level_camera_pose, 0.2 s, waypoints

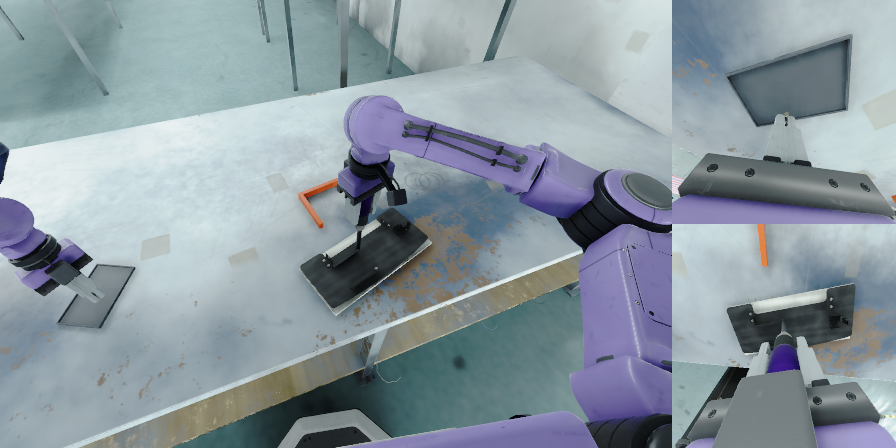R 52 462 398, -2 100 4, 79 -1 62, 37. L -515 588 276, 21 97 -13, 53 0 85, 2. Base. Camera 631, 0 78 62, 100 0 0
R513616350498600504579499562037 L371647319521597487553500585002 B500500500

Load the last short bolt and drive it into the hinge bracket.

R513617350498600504579499562001 L371647319521597487554500584005
